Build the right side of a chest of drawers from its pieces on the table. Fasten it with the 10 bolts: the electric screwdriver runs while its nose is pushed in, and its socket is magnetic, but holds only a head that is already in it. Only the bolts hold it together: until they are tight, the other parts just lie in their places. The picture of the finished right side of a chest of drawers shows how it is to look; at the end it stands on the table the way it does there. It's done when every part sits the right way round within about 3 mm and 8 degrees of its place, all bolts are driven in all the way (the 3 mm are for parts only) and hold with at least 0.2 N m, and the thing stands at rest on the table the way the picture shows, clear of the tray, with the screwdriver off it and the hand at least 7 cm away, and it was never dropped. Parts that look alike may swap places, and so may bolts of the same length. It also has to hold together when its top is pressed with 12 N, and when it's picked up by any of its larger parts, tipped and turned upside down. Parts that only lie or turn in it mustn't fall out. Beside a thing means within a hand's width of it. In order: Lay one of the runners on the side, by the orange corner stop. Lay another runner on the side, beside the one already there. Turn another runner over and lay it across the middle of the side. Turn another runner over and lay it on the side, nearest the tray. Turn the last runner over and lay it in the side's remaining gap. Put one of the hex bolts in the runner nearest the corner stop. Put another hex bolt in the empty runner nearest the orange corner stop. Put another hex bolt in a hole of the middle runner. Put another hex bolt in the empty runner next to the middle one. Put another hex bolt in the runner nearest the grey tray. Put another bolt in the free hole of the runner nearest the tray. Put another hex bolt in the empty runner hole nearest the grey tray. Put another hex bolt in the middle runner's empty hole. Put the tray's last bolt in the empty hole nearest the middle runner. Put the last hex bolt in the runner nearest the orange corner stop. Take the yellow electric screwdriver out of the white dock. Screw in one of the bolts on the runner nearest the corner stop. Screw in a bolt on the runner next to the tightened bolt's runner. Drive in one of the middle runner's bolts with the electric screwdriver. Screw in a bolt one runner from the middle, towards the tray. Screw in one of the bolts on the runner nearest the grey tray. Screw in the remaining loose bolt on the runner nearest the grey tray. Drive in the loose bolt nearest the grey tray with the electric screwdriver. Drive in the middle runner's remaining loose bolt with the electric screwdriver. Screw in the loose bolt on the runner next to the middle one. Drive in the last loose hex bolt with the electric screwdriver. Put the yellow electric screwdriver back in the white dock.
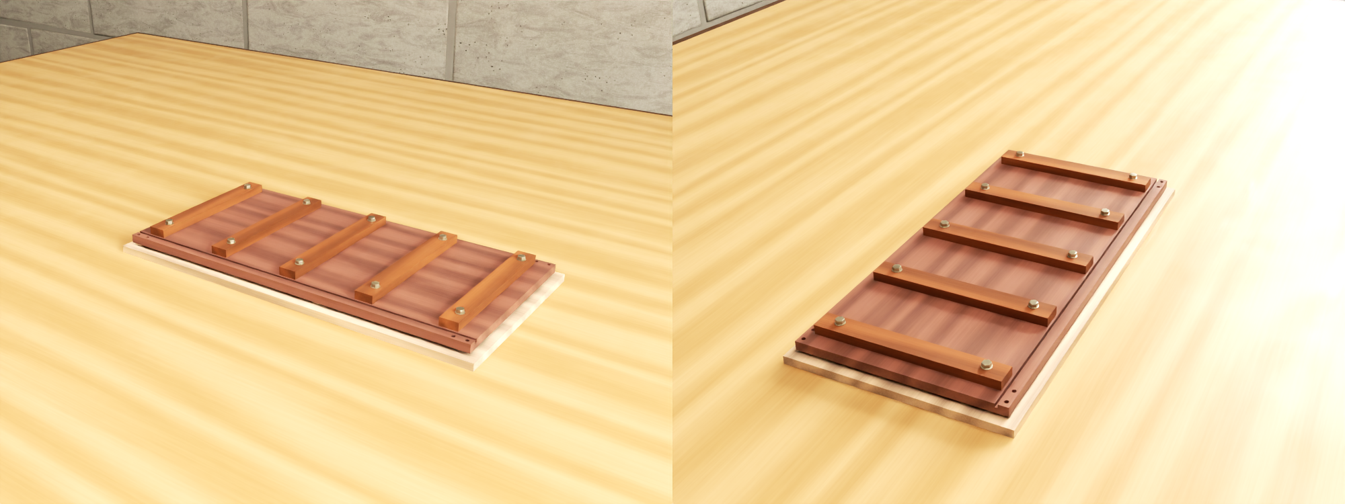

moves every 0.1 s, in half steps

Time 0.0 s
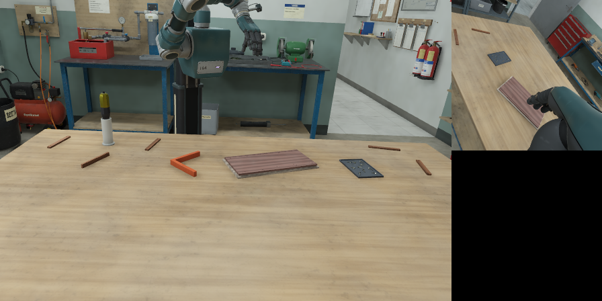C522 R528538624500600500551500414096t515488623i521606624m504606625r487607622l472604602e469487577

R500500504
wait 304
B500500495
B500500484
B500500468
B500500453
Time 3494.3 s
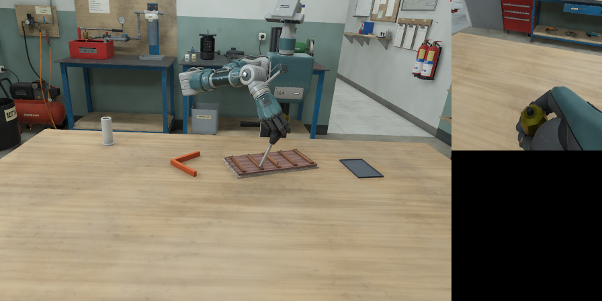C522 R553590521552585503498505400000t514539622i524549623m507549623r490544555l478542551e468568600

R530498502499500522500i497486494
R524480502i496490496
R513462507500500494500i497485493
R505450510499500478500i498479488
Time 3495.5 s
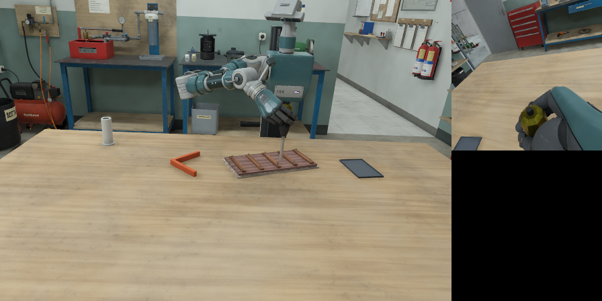C522 R558581524579561502500504400000t514539622i524548623m505550623r490544555l478542551e465573606

Ri497490495m500487491
R502498502i496492496
Rt499531484i496495498
R502498502i496494498
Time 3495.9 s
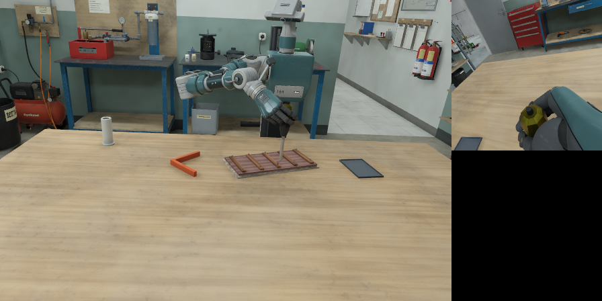C522 R558581524579561502500504400000t514539622i523550624m505550624r490544555l478542551e465573606

Ri496488495m500487492
Rt499530485i496486493
Ri497482491
Rt498530485i498479489
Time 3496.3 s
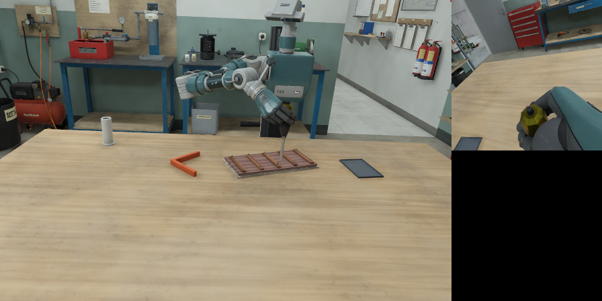C522 R558581524579561502500504400000t514539622i522549623m506550623r490544555l478542551e465573606

Ri497485493m499486491
Ri497488495
Ri497491496
Rt499531484i496491496
Ri496493497
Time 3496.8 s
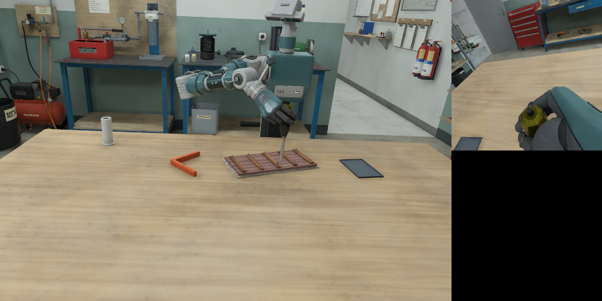C522 R558581524579561502500504400000t514539622i524549623m506550623r490544555l478542551e465573606

Ri496489495m499487491
Rt499530485i496486493
hold
Rm499486491
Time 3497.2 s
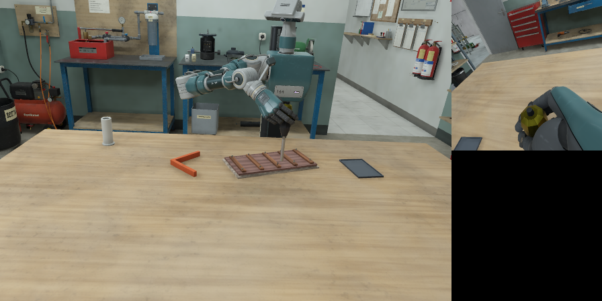C522 R558581524579561502500504400000t514539622i524548623m506550623r490544555l478542551e465573606

Ri496496498m498486490
Rt500531484i497498499
Ri496496499m499486491
Ri496489495
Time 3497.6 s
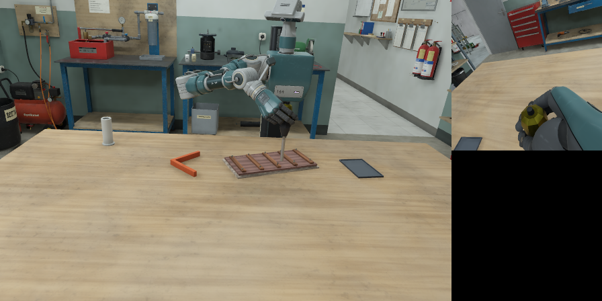C522 R558581524579561502500504400000t514540621i524549623m507550623r490544556l478542551e465573606

Rt499529485i496487494
Ri496485493
Ri496488495
Ri496493497
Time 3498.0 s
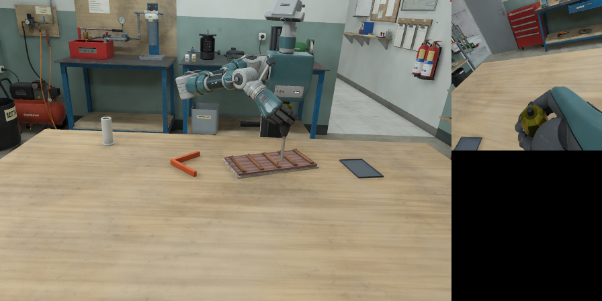C522 R558581524579561502500504400000t514540622i523549623m506550623r490544555l478542551e465573606

Ri496488494
Ri497484492
hold
Ri498480489m499487491
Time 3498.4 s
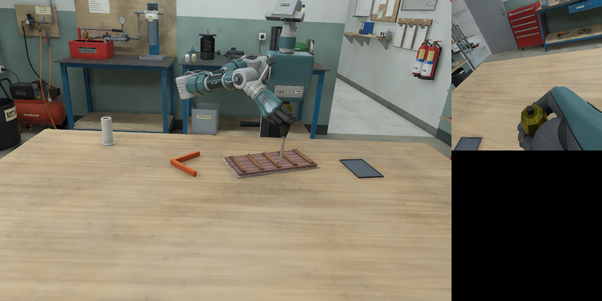C522 R558581524579561502500504400000t514540621i521550624m506550623r490544555l478542551e465573606

Ri498482490
Ri497484492
Ri497489495m499486491
Rt499530485
hold
Ri497485493
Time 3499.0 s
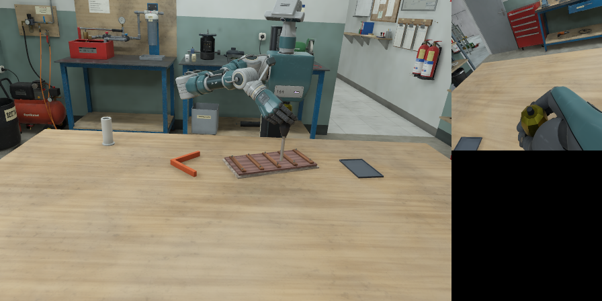C522 R558581524579561502500504400000t514540622i522549623m506550623r490544555l478542551e465573606

hold
hold
Ri497487494
Ri497488495
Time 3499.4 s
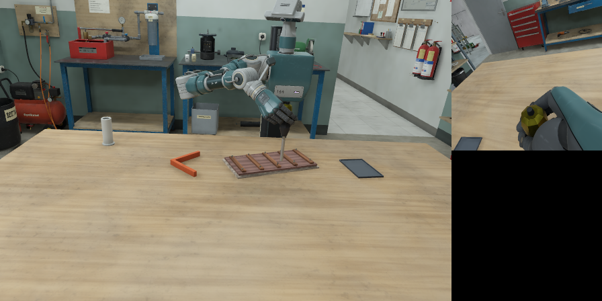C522 R558581524579561502500504400000t514539622i520550624m506550623r490544555l478542551e465573606

Ri497486493
Ri497482491
Ri496493497
Ri497493497
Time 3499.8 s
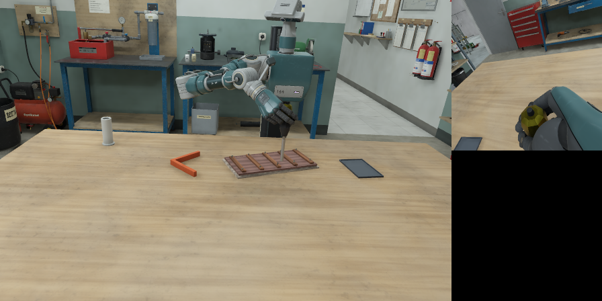C522 R558581524579561502500504400000t514539622i524549623m506550623r490544555l478542551e465573606

Ri496491496
Ri496488495
Ri496488494
Ri497484492
Ri497483491
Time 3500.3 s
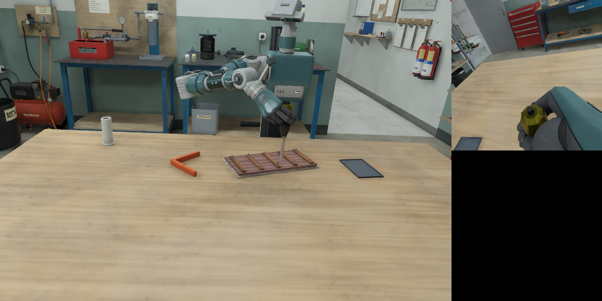C522 R558581524579561502500504400000t514540622i521550624m506550623r490544555l478542551e465573606

Ri498482491
Ri497484492
Ri497486494
Ri497487494
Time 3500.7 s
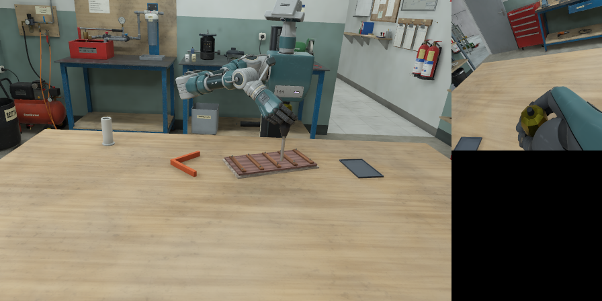C522 R558581524579561502500504400000t514539622i523549623m506550623r490544555l478542551e465573606

Ri497488494
hold
Ri497486493
Ri497484492
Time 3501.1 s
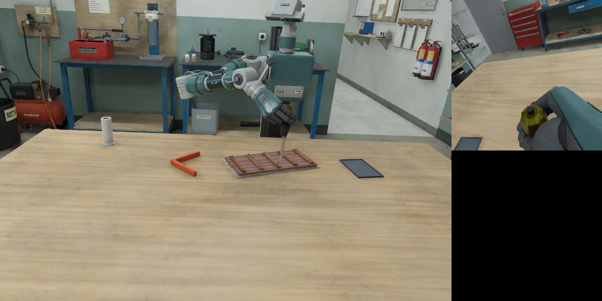C522 R558581524579561502500504400000t514540622i521550623m506550623r490544555l478542551e465573606

hold
hold
Ri497488495
Ri497489495
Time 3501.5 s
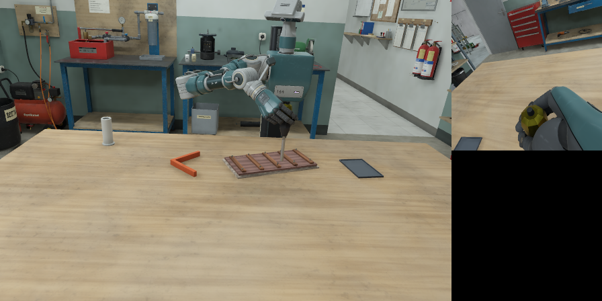C522 R558581524579561502500504400000t514539622i523548623m506550623r490544555l478542551e465573606

hold
Rt500530485i496492497
Ri496496498m499486490
Ri496494498
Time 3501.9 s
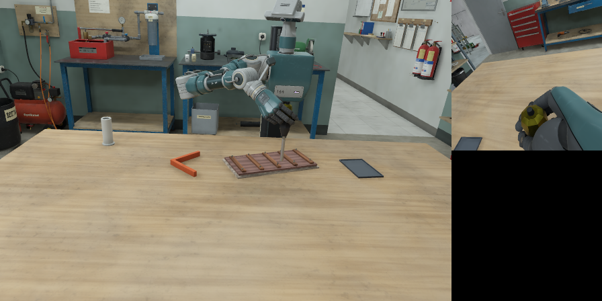C522 R558581524579561502500504400000t514540622i524550624m506550623r490544555l478542551e465573606

Ri496488494m499486491
Ri496486493
Ri496487494m499487491
Ri496489495m499486491
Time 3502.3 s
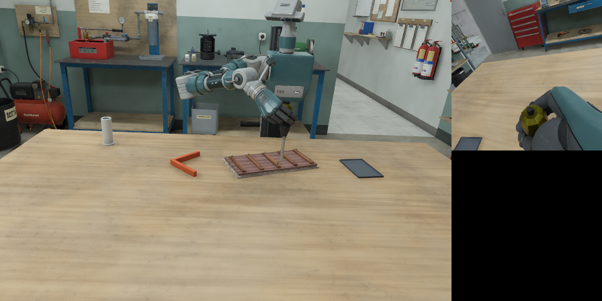C522 R558581524579561502500504400000t514540622i525548623m506550623r490544555l478542551e465573606

Ri497487494
Ri496494498m498485490
Ri497486493
Ri498479489m499486491
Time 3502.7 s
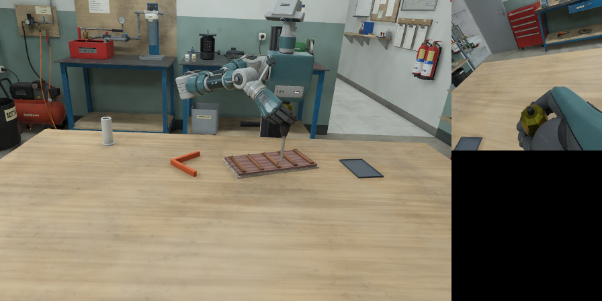C522 R558581524579561502500504400000t514540622i522550624m506550623r490544555l478542551e465573606

Ri497482491
Ri497485493
Ri497487494m500487492
Ri497486493
hold
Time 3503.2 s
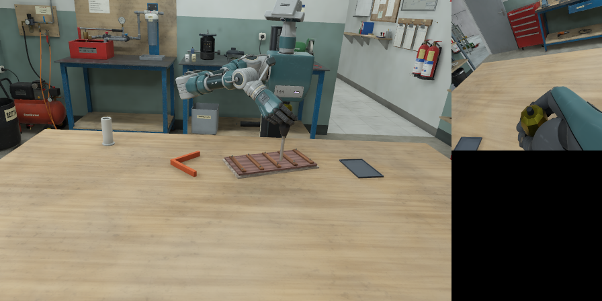C522 R558581524579561502500504400000t514539622i522550624m505550624r490544555l478542551e465573606

hold
Ri497487494
hold
Rt499530485i497485493
Ri499478488m500488492
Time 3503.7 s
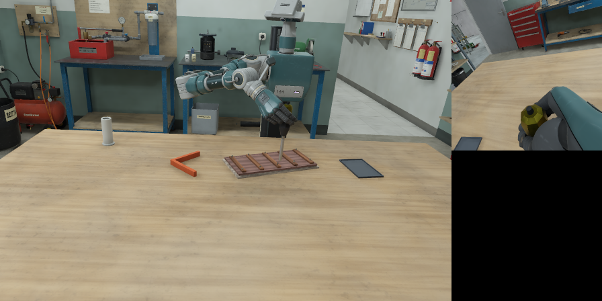C522 R558581524579561502500504400000t514539622i519551624m505550624r490544555l478542551e465573606

hold
Ri497484492m500487491
Ri497488495m498485490
hold
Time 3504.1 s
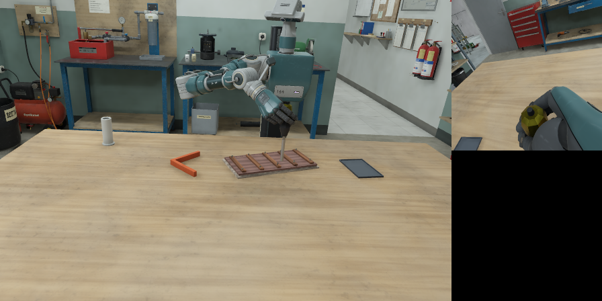C522 R558581524579561502500504400000t514539622i524548623m506550623r490544555l478542551e465573606

Ri497490496m499486491
Ri496496498m499486490
Rt500531484i496497498
Ri496493497
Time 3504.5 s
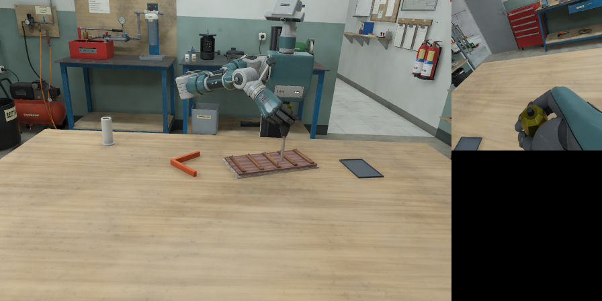C522 R558581524579561502500504400000t514539622i524549623m506550623r490544555l478542551e465573606

Rt500530485i496489495m499486491
Ri496488494
hold
Ri496488494
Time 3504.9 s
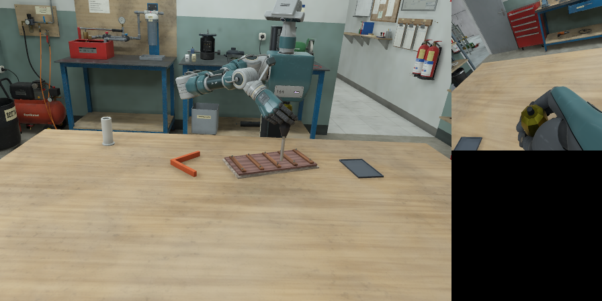C522 R558581524579561502500504400000t514540622i522549623m506550623r490544555l478542551e465573606

Ri497487494
R500498504i497483492
R498500506t499529485i499479489
R496502506i497485493
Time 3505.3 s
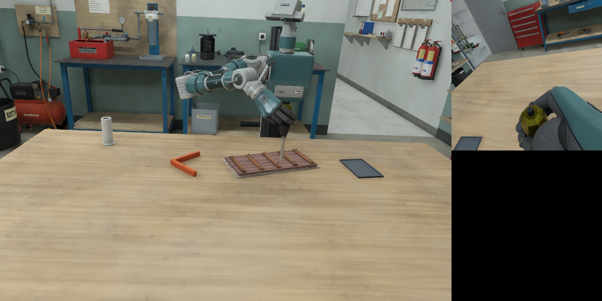C522 R558581525579561502500504400000t514539622i523548623m506550623r490544555l478542551e464573606

R497502508t500530485i497489495
R497502508
R497502510i497491496
R497502510i496496498m499486490
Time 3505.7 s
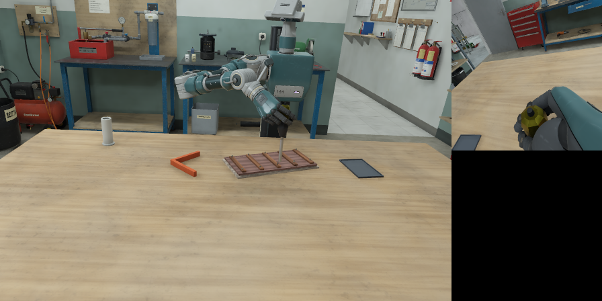C522 R557582526579561502499504400000t514539622i525547623m506550623r490544555l478542551e463574608

R499502510i496497499
R499500508i496494498
R498500506i496488494m499486491
R498500504i496485493
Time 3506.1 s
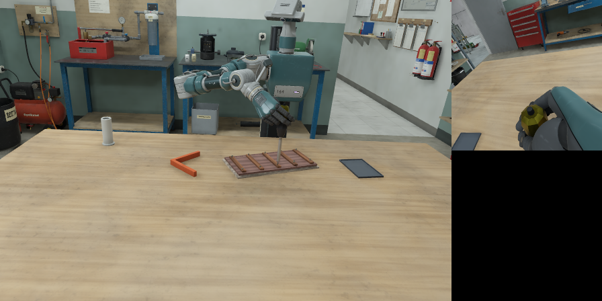C522 R556583527579561502500504400000t514540622i523550624m506550623r490544555l478542551e462574609

R498500504
Ri497486493
Ri497483491
hold
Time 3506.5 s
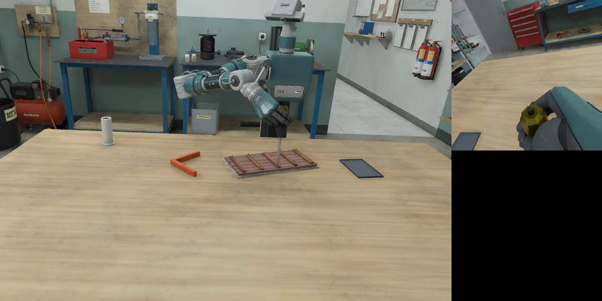C522 R556583527579561502500504400000t514539622i523548623m506550623r490544555l478542551e462574609

Ri497486493
Ri497489495
Ri497490496m499486490
Ri497491496
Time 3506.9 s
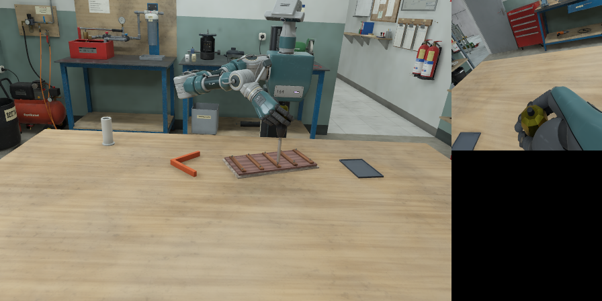C522 R556583527579561502500504400000t514539622i525548623m506550623r490544555l478542551e462574609

Ri496494497
Ri496492497
Rm499486491
Ri496488494
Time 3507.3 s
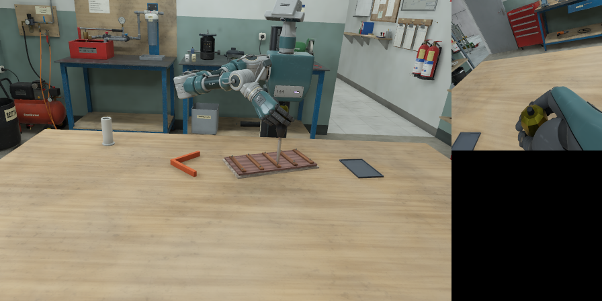C522 R556583527579561502500504400000t514540622i524550624m506550623r490544555l478542551e462574609

Ri496486493
Ri496484492
Ri498479489
Ri498480490
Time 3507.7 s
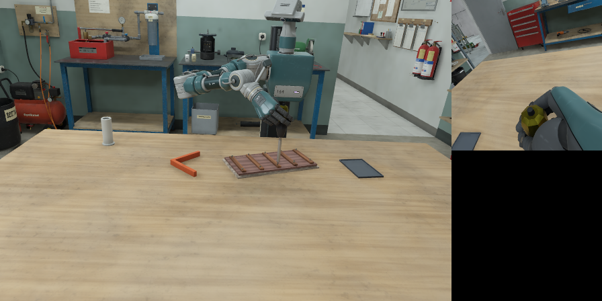C522 R556583527579561502500504400000t514539622i523548623m506550623r490544555l478542551e462574609

Ri497488494m499486490
Ri497490495
Ri497486493
Ri498480489m500487491
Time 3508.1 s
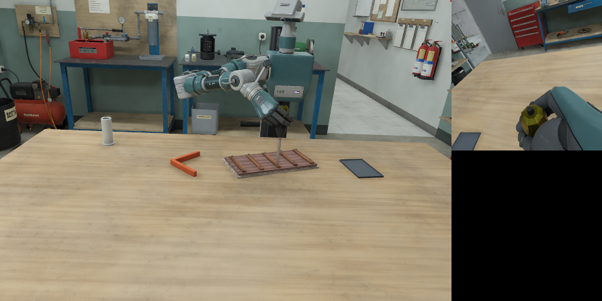C522 R556583527579561502500504400000t514539622i524548623m505550623r490544555l478542551e462574609

Ri497487494
Ri497492496
Ri497489495
Ri498482491m500488492
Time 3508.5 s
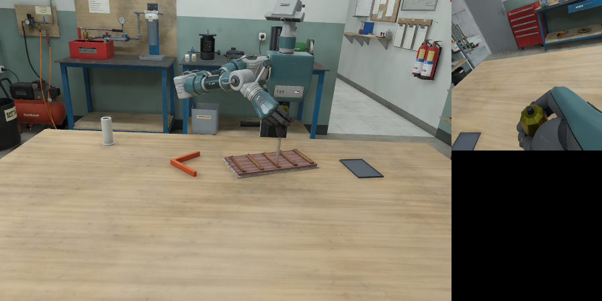C522 R556583527579561502500504400000t514540622i521550623m505550623r490544555l478542551e462574609

Ri497485493m500487492
Rt499529485i498483491m500487491
Rt499530485i497487494m499485490
Ri497489495
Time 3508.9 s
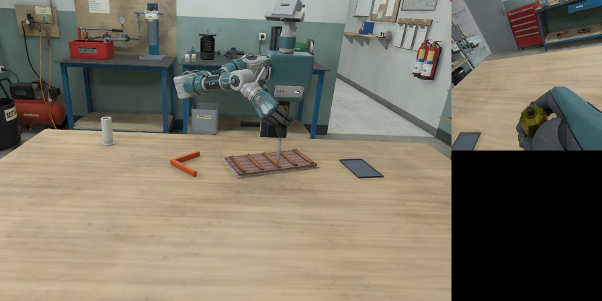C522 R556583527579561502500504400000t514539622i523548623m505550623r490544555l478542551e462574609

Ri497488495m499486491
Ri497489495m500487491
Ri496493497m499486491
Rt500530485i496497499m499485490
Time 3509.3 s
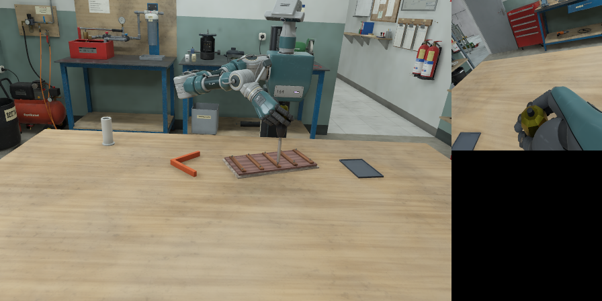C522 R556583527579561502500504400000t514539622i524548623m506550623r490544555l478542551e462574609

Ri496495498
Ri496488494
Ri496486493m499486491
Rm500487491
